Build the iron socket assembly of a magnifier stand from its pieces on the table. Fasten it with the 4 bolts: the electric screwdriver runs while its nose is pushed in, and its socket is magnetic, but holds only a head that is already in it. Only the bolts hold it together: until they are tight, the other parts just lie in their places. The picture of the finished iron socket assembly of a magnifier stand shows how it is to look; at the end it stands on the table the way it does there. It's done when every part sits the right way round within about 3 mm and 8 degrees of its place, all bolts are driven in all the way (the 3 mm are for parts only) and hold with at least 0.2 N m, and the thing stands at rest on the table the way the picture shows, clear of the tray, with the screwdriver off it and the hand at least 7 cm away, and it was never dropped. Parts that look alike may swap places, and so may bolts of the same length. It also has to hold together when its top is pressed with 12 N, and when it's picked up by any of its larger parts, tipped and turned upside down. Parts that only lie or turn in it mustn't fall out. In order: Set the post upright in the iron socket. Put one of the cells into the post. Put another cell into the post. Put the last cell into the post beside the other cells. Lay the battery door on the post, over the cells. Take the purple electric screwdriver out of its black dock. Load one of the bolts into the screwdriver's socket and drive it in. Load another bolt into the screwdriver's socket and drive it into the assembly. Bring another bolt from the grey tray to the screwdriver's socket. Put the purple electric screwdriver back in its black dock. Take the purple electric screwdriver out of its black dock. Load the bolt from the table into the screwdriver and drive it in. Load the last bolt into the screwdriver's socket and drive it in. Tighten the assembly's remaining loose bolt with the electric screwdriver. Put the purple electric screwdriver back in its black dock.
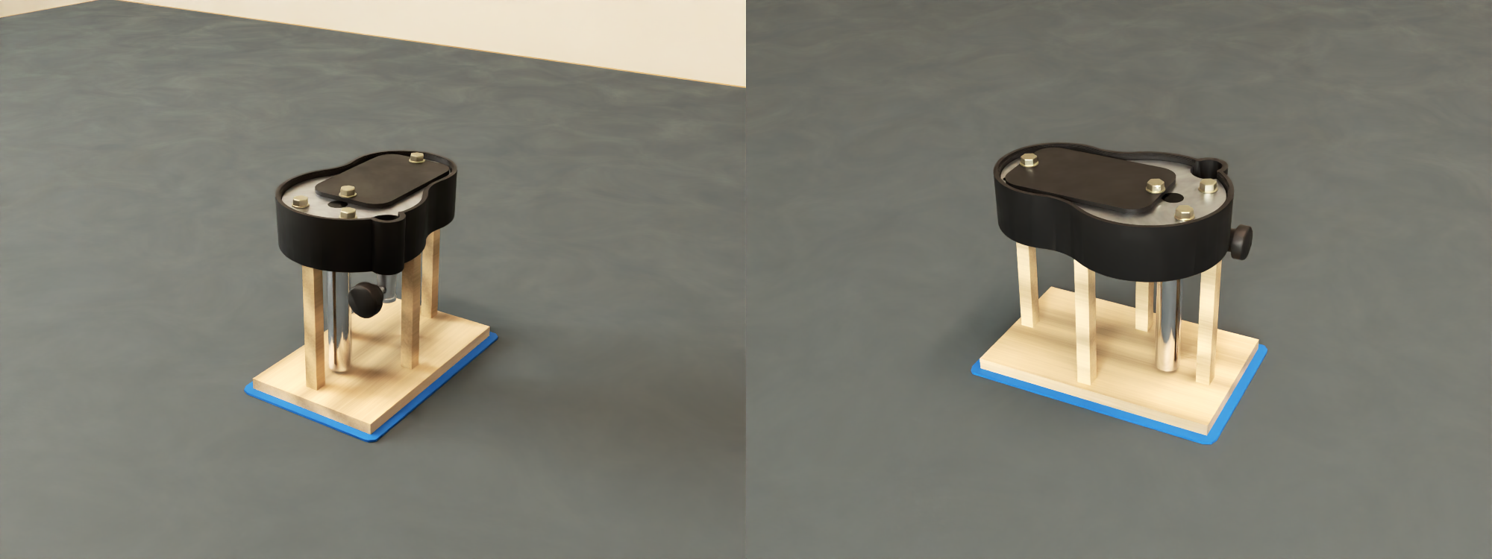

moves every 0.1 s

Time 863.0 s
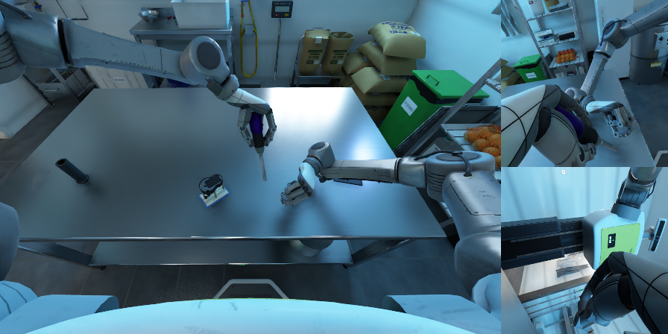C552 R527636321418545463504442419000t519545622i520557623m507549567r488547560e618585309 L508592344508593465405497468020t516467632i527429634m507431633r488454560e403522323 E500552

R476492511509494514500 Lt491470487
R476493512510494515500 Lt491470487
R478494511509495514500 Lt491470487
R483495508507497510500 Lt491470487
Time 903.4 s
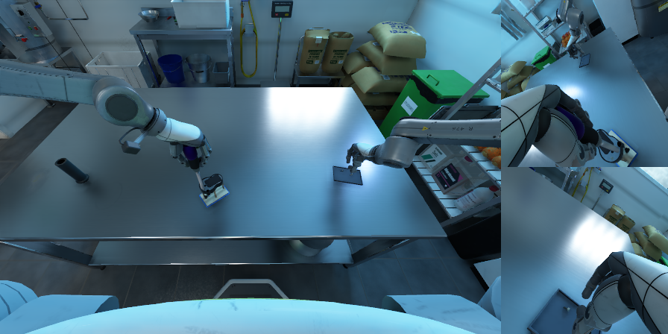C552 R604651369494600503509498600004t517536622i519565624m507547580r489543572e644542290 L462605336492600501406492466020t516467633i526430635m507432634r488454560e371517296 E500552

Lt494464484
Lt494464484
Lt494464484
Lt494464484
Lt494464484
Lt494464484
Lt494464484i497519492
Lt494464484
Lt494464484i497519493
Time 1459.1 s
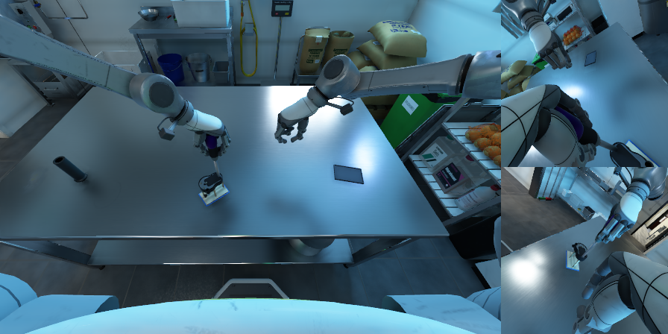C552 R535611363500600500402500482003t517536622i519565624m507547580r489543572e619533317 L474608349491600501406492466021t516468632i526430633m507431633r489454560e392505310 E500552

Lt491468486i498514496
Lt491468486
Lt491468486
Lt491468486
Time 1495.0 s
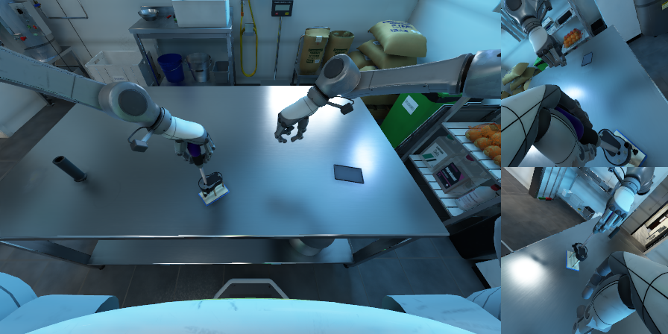C552 R535610363500600500402500482003t517536622i519565624m507547580r489543572e619533317 L463607341493600503406495466020t516468633i525431634m507432634r489454560e382504301 E500552

Lt493463483
Lt493463483
Lt493463483
Lt493463484i498519493
Lt493463484
Lt493463483
Lt493463483
Lt493463483
Lt493463483
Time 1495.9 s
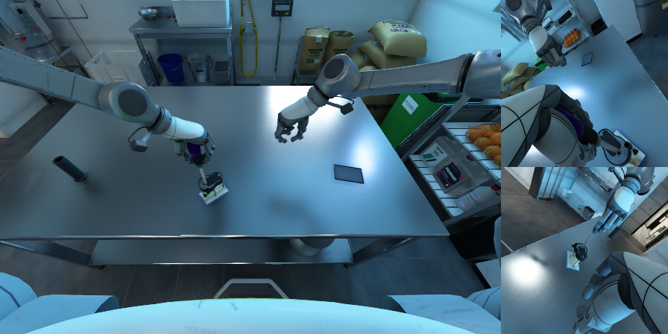C552 R535610363500600500402500482003t517536622i519565624m507547580r489543572e619533317 L463607341493600503406495466020t516468633i526431635m507432634r489454560e382504301 E500552

Lt493463483
Lt493463483
Lt493463483
Lt493463483
Lt493463484
Lt493463484
Lt493463483
Lt493463483
L499502498t493463483
L499499498t493463484i497520493
L500495498t493463483
L500490498t493463483
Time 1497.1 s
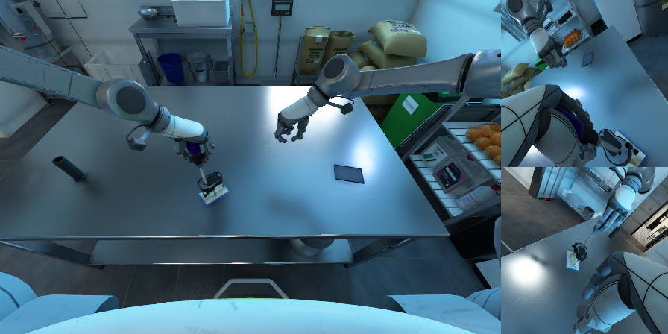C552 R535610363500600500402500482003t517536622i519565624m507547580r489543572e619533317 L463606341493600503406495466020t516468633i527431635m507432634r489454560e382503299 E500552

L500486499t493463483i496520492
L500482498t493463483
L501484498t493463483
L501487499499500501500t493463483
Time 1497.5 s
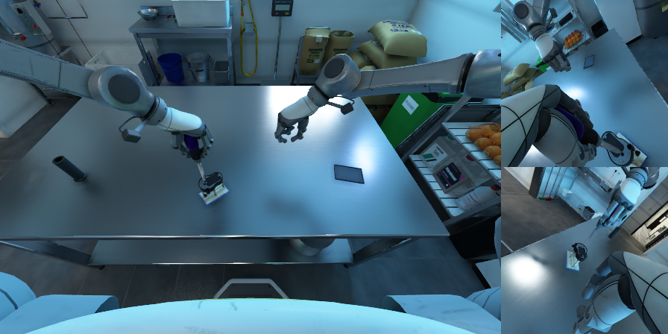C552 R535610363500600500402500482003t517536622i519565624m507547580r489543572e619532317 L463600341493600502406494466020t516468633i526431635m507432634r489454560e381501297 E500552

L500491499t493463483
L500495499500500500500t493463483
Lt493463483
Lt493463483
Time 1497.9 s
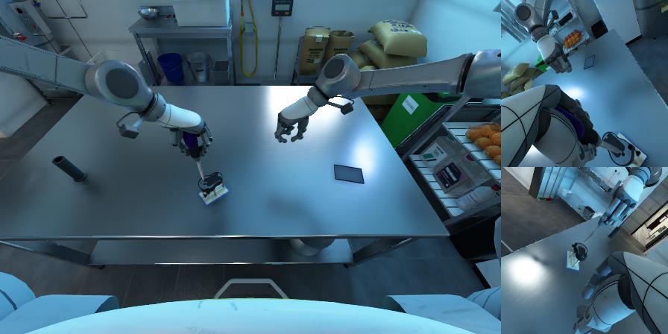C552 R535610363500600500402500482003t517536622i519565624m507547580r489543572e619533316 L463598341493600502406494466020t516468633i526431635m507432634r489454560e381500295 E500552

Lt493463483
Lt493463483
L501499499t493463483
Lt493463483
Lt493463483
Lt493463483
Lt493463483
Lt493463483
Lt493463483
Lt493463483
Lt493463483
Lt493463483
Lt493463483
Lt493463483
Lt493463483
Lt493463483
Lt493463483
Lt493463483
Lt493463483
Lt493463483
Lt493463483
Lt493463483
Lt493463483
Lt493463483
Lt493463483
Lt493463483
Lt493463483
Lt493463483
Lt493463483
Lt493463483
Lt493463483m500514494
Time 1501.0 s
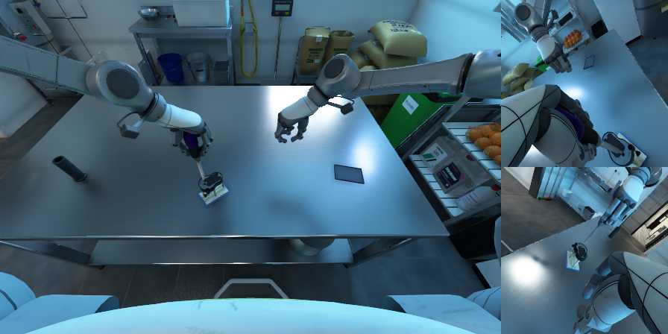C552 R535610363500600500402500482003t517536622i519565624m507547580r489543572e619533316 L463599341493600502406494466020t516468633i526431635m507432634r489454560e381500296 E500552

Lt493463483
Lt493463483
Lt493463483
Lt493463483
Lt493463483
Lt493463483
Lt493463483
Lt493463483
Lt494463483
Lt494463483
Lt494463483
Lt494463483
Lt494463483
Lt494463484
Lt494463484
Lt494463483
Lt494463483
Lt494463483
Lt494463483
Lt494463483
Lt494463483
Lt494463484
Lt494463484
Lt494463483
Lt494463483
Lt494463483
Lt494463483
Lt494463483
Lt494463483
Lt494463483
Lt494463483
Lt494463483
Lt494463483
Lt494463483
Lt495463483
Lt495463483
Lt495463483
Lt495463483
Lt495463483
Lt495463483
Lt495463483
Lt495463483
Lt495463483
Lt495463483
Lt495463483
Lt495463483
Lt495463483
Lt495463483
Lt495463483
Lt495463483
Lt495463483
Lt495463483
Lt495463483
Lt495463483
Lt495463483
Lt495463483
Lt495463483
Lt495463483
Lt495463483
Lt495463483
Lt495463483
Lt496463483
Lt496463483
Lt496463483
Lt496463483
Lt496463483
Lt496463483
Lt496463483m498515493
Lt496463483
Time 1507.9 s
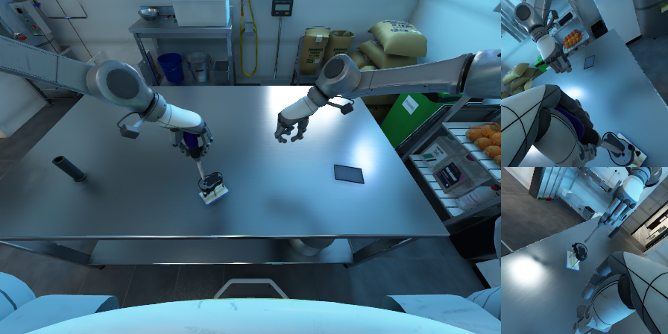C552 R535610363500600500402500482003t517536622i519565624m507547580r489543572e619533316 L463599341493600502406494466020t516468633i526431635m508432634r489454560e381500296 E500552

Lt496463484
Lt496463484
Lt496463484
Lt496463484
Lt496463484
Lt496463484
Lt496463484
Lt496463484
Lt495463484
Lt495463483
Lt495463483
Lt495463484
Lt495463484
Lt495463484
Lt495463483
Lt495463483
Lt495463484
Lt495463484
Lt495463484
Lt495463483
Lt495463483
Lt495463483
Lt495463484
Lt495463484
Lt495463483
Lt495463483
Lt495463483
Lt495463484
Lt495463484
Lt495463483
Lt495463483
Lt495463483
Lt495463484
Lt495463484
Lt495463483
Lt495463483
Lt495463483
Lt495463484
Lt495463484
Lt495463484
Lt495463484
Lt495463484
L499498499t495463484
L490497500500498500500t495463484
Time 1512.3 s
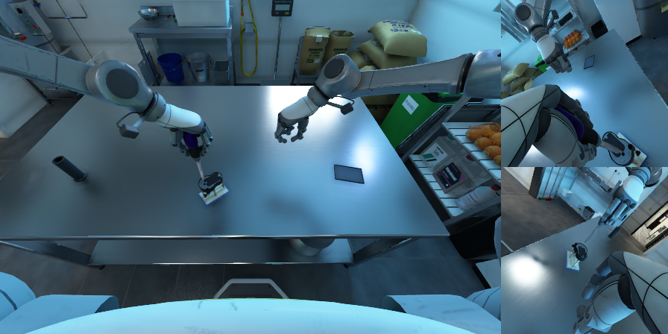C552 R535610363500600500402500482003t517536622i519565624m507547580r489543572e619533316 L463598341493600502406494466020t516468633i526431635m507432634r489454560e381500296 E500552

L479495502500496500500t495463484e483509487
L466491503500494500500t495463484e471518476
L455490504500492500500t494463484
L452491505500491500500t494463484e471517466
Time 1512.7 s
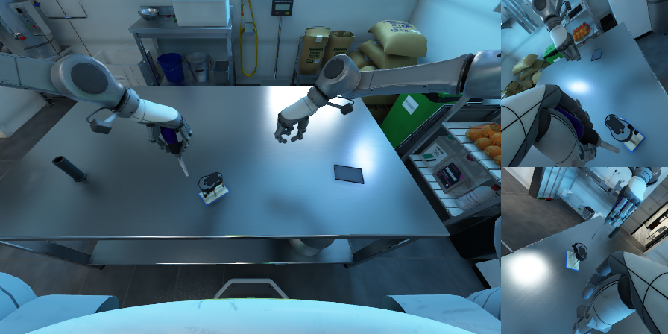C552 R535610363500600500402500482003t517536622i519565624m507547580r489543572e619533316 L449596342493600501409494458020t516468633i526431635m507432634r489454560e370505285 E500552

L454491506500491500500t494463483
L453493506500491500500t494463483e480516471
L452494507500491500500t494463484
L451494507500491501500t494463484
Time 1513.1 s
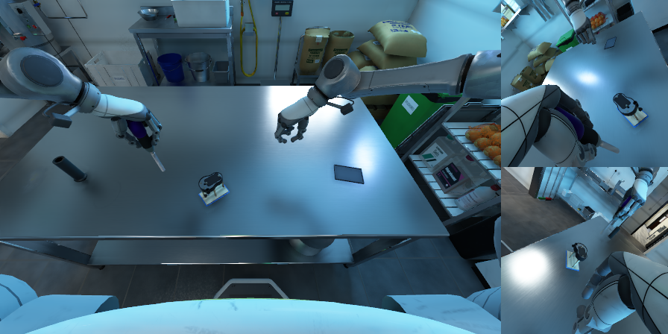C552 R535610363500600500402500482003t517536622i519565624m507547580r489543572e619533317 L426594346494600500417495445020t516468633i526431635m507432634r489454560e360512270 E500552

L452493507500492501500t494463484
L453493507500492500500t494463484
L453493507500491500500t494463484
L453494507500491501500t494463484
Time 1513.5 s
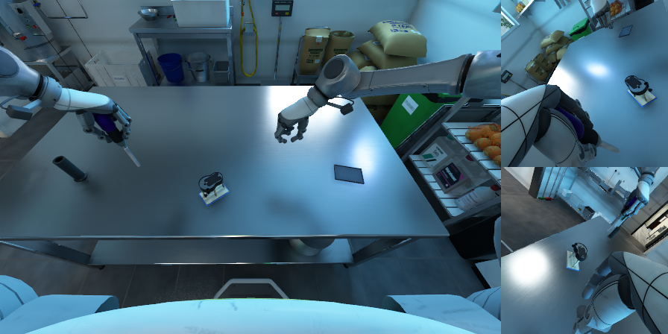C552 R535610363500600500402500482003t517536622i519565624m507547580r489543572e619533317 L405591349494600499424495435020t516468633i526431635m507432634r489454560e356515260 E500552

L454495506500491501500t494463484
L454496506500491501500t494463484
L453497507500491501500t494463484i496521492
L451497507501491501500t494463484
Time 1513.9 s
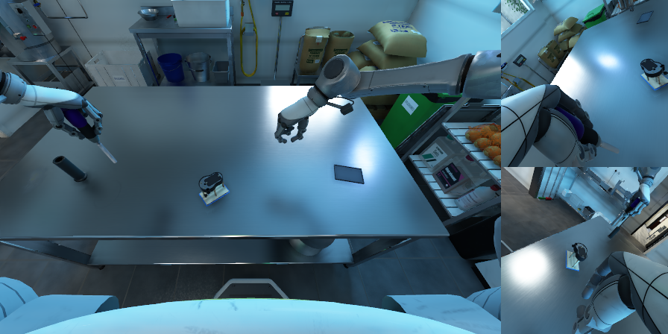C552 R535610363500600500402500482003t517536622i519565624m507547580r489543572e619533317 L384591353494600498434495425020t516468633i525431635m507432634r489454560e355518255 E500552

L450497507501491501500t494463484
L450498507500491501500t494463484
L453499506500491501500t494463483i498520492
L454499505500491501500t494463483
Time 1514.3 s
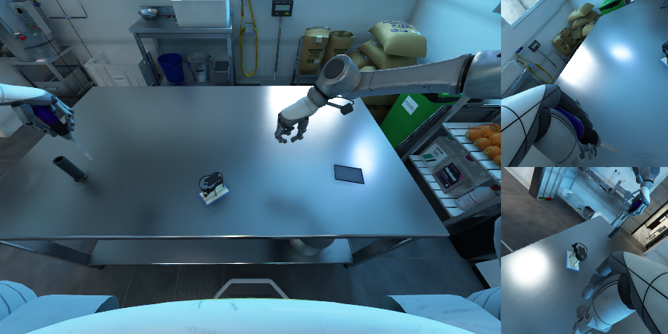C552 R535610363500600500402500482003t517536622i519565624m507547580r489543572e620533317 L362591356494600497445495417020t516468633i526431635m507432634r489454560e354519254 E500552

L454499504500491501500t494463484
L454499504501491501500t494463484i496520492
L454500506501491502500t494463484
L453501506500491502500t494463484
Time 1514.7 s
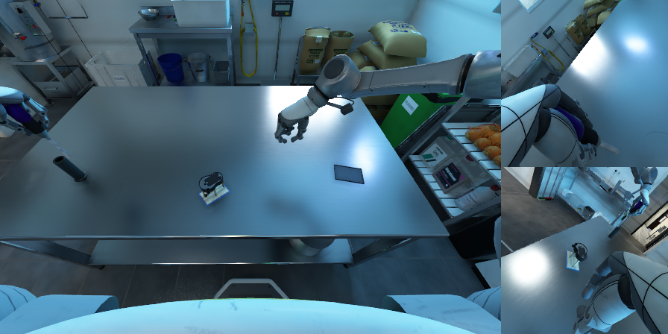C552 R535610363500600500402500482003t517536622i519565624m507547580r489543572e620533317 L341591358494600497456494410020t516468633i525431635m507432634r489454560e354521257 E500552

L455502506500491501500t494463483
L463502506500492501500t494463483e504505521
L475501505500495501500t494463483
L488498503501497502500t494463483
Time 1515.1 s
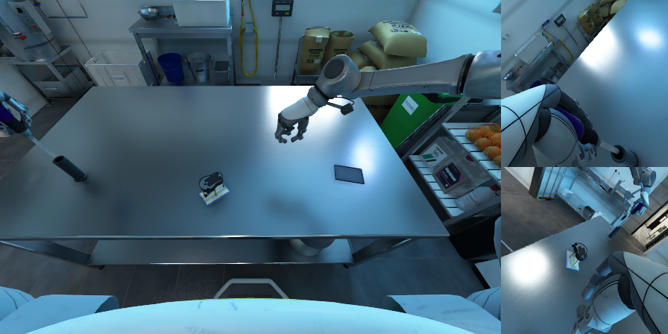C552 R535610363500600500402500482003t517536622i519565624m507547580r489543572e620533316 L326593361495600496465494406020t516468633i525431635m507432634r489454560e355523264 E500552

Lt494463483
Lt493463483
Lt493463483
Lt493463483
Lt493463483
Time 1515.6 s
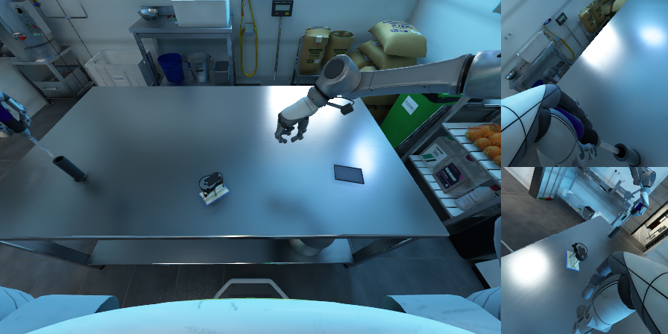C552 R535610363500600500402500482003t517536622i519565624m507547580r489543572e620533317 L325593361493600496466494406020t516468633i525431635m507432634r489454560e355523265 E500552

Lt493463483
Lt493463483
Lt493463483
Lt493463483
Lt493463483
Lt493463483
Lt493463483
Lt493463483
Lt493463483
Lt493463483
Lt493463483
Lt493463483
Lt493463483
Lt493463483
Lt493463483
Lt493463483
Lt493463483
Lt493463483
Lt493463483
Lt493463483
Lt493463483
Lt493463483
Lt493463483
Lt493463483
Lt493463483
Lt493463483
Lt493463483
L501499499t493463483
L501503499t493463483
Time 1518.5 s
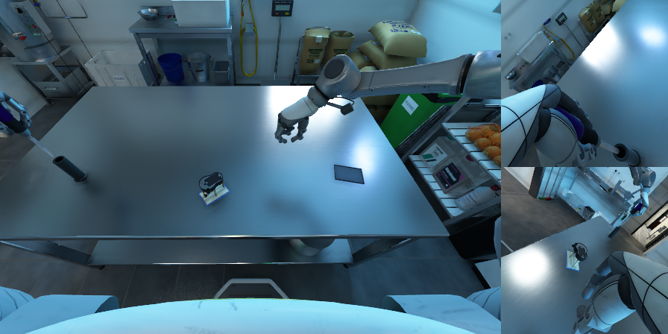C552 R535610363500600500402500482003t517536622i519565624m507547580r489543572e620533317 L325594361493600496466494406020t516468633i525431635m507432634r489454560e355524265 E500552

L501510499500500499500t493463483
L502521499t493463483
L502530499t493463483
L501534499t493463483
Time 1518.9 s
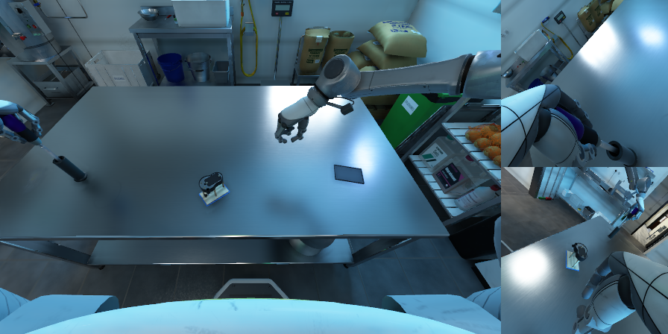C552 R535610363500600500402500482003t517536622i519565624m507547580r489543572e620533317 L325603361495600496466494406020t516468633i525431635m507432634r489454560e355527267 E500552

L500535498t493463483
L501535497t493463483
L501531497t493463483
L501523498t493463483
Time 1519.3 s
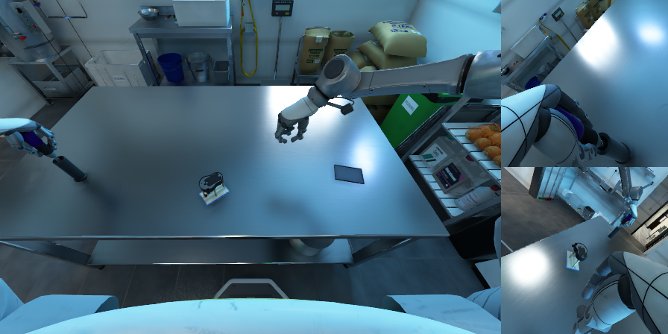C552 R535610363500600500402500482003t517536622i519565624m507547580r489543572e620533316 L325620360495600496466494406020t516468633i525431635m507432634r489454560e355534269 E500552

L501517499t493463483
L501510499t493463483
L501505499t493463483m500514494
L502503499t493463483
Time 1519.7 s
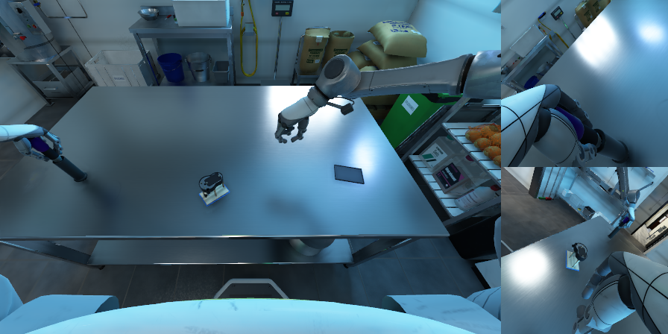C552 R535610363500600500402500482003t517536622i519565624m507547580r489543572e620533316 L325625361495600496466494406020t516468633i525431635m507432634r489454560e354537271 E500552

L501502499t493463483
Lt493463483
Lt493463483
Lt493463483
Lt493463483
L501500499t494467486i498516494m500510496
Lt494472489i499512496m500509496
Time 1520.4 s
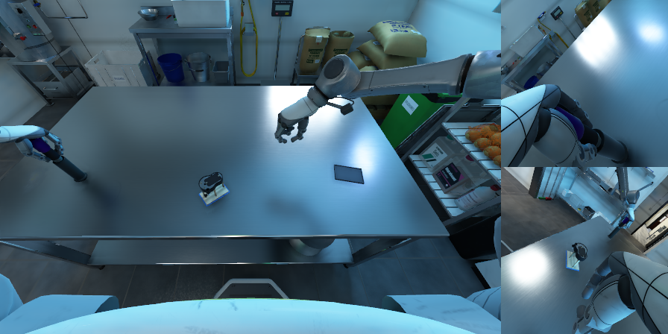C552 R535610363500600500402500482003t517536622i519565624m507547580r489543572e619533317 L325626361494600496466495406020t516468633i525431635m507432634r489454560e354538271 E500552

L500499499t491491499i500488500m501497498r500501504
Lt487529502i503455494m501465498r499496535
Lt488560490i501434482m501442489r497461559
Lt491560487i499445480m498437482r494410545
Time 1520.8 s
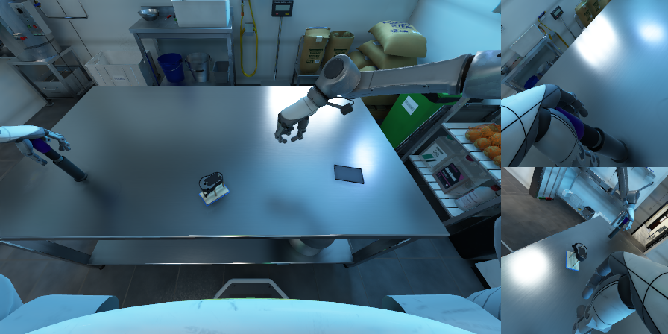C552 R535610363500600500402500482003t517536622i519565624m507547580r489543572e619533317 L325626361494600496466494406084t511495636i527390630m509400633r488451596e354538271 E500552

Lt495540483r497410515
Lt498520487i498488491r502446492
Lm500492493r505485493
Lm500496496r503492495
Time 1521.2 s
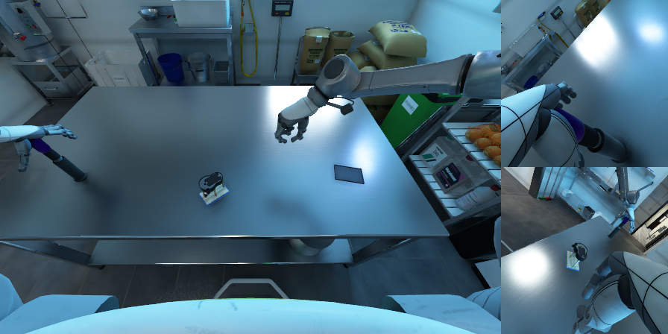C552 R535610363500600500402500482003t517536622i519565624m507547580r489543572e620533317 L325626361494600496466494406103t506536619i525359613m506360615r487364613e354538271 E500552

L501498498
L501494498t500501498
L501489499
L502479499t500501499
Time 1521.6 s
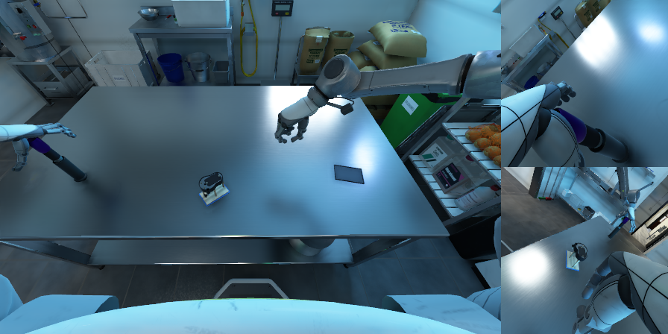C552 R535610363500600500402500482003t517536622i519565624m507547580r489543572e620533317 L325624361494600496466494406103t506539615i525358612m506358612r488357609e354537271 E500552

L502470499
L501462499
L501460499
L501465499
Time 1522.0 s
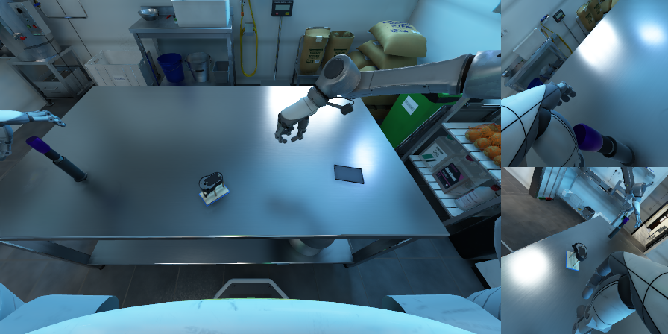C552 R535610363500600500402500482003t517536622i519565624m507547580r489543572e620533317 L325609361494600496466495406103t506539615i525358612m506358612r488357609e354530267 E500552

L502473499e503490503
Re497498502 L502485499
L502493499
hold
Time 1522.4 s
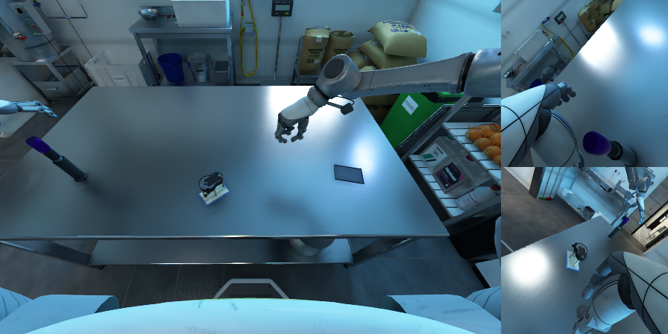C552 R535611363500600500402500482003t517536622i519565624m507547580r489543572e619532317 L325603361494600496466494406103t506539615i525358612m506358612r488357609e355526267 E500552

hold
hold
hold
hold
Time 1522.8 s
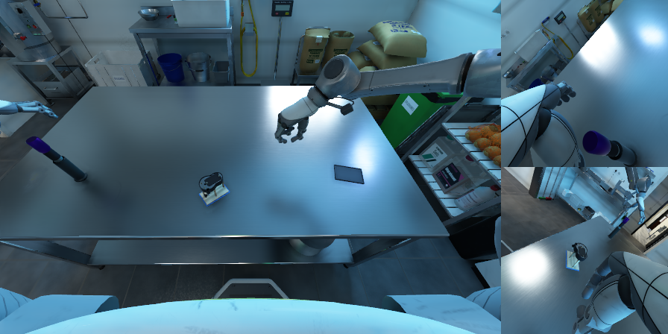C552 R535611363500600500402500482003t517536622i519565624m507547580r489543572e619532317 L325603361494600496466494406103t506539615i525358612m506358612r488357609e355526267 E500552

hold
hold
hold
hold
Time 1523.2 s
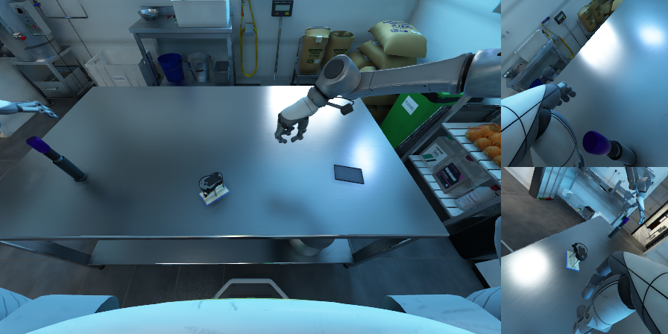C552 R535611363500600500402500482003t517536622i519565624m507547580r489543572e619532317 L325603361494600496466494406103t506539615i525358612m506358612r488357609e355526267 E500552

done
